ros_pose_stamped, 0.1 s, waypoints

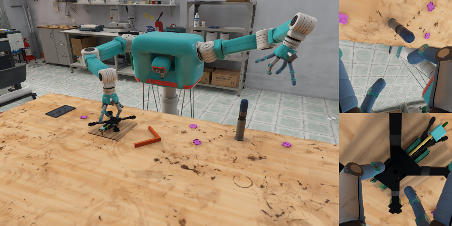R 521 -81 78, 0 0 -100, 2 -100 0, 46, tips 0 -30 123, 95 0 109, 0 29 123, -93 0 111. L 328 640 339, 1 -32 -95, 89 -43 16, 48, tips 0 30 111, 96 0 108, 0 -31 111, -95 0 109. Base. Camera 1402 661 635, -81 -38 -44, -42 91 0
right_pose: {position: {x: 0.5208, y: -0.0812, z: 0.0777}, orientation: {x: 1.000, y: 0.012, z: -0.002, w: 0.001}}
right_gripper: {position: 0.0456}
right_thumb: {thumb_x: 0.0000, thumb_y: -0.0299, thumb_z: 0.1232}
right_index: {index_x: 0.0952, index_y: 0.0000, index_z: 0.1090}
right_middle: {middle_x: 0.0000, middle_y: 0.0291, middle_z: 0.1231}
right_ring: {ring_x: -0.0934, ring_y: 0.0000, ring_z: 0.1111}
left_pose: {position: {x: 0.3277, y: 0.6396, z: 0.3390}, orientation: {x: 0.843, y: 0.513, z: -0.081, w: 0.142}}
left_gripper: {position: 0.0477}
left_thumb: {thumb_x: 0.0000, thumb_y: 0.0305, thumb_z: 0.1115}
left_index: {index_x: 0.0960, index_y: 0.0000, index_z: 0.1084}
left_middle: {middle_x: 0.0000, middle_y: -0.0306, middle_z: 0.1112}
left_ring: {ring_x: -0.0952, ring_y: 0.0000, ring_z: 0.1095}
base: {forward: 0.0000, left: 0.0000, turn_left: 0.000}

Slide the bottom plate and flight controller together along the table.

right_pose: {position: {x: 0.5208, y: -0.0812, z: 0.0777}, orientation: {x: 1.000, y: 0.012, z: -0.005, w: 0.006}}
right_gripper: {position: 0.0477}
right_thumb: {thumb_x: 0.0000, thumb_y: -0.0303, thumb_z: 0.1233}
right_index: {index_x: 0.0959, index_y: 0.0000, index_z: 0.1083}
right_middle: {middle_x: 0.0000, middle_y: 0.0309, middle_z: 0.1234}
right_ring: {ring_x: -0.0953, ring_y: 0.0000, ring_z: 0.1091}
left_thumb: {thumb_x: 0.0000, thumb_y: 0.0313, thumb_z: 0.1115}
left_index: {index_x: 0.0962, index_y: 0.0000, index_z: 0.1082}
left_middle: {middle_x: 0.0000, middle_y: -0.0304, middle_z: 0.1113}
left_ring: {ring_x: -0.0965, ring_y: 0.0000, ring_z: 0.1080}
base: {forward: -0.0001, left: 0.0000, turn_left: 0.000}
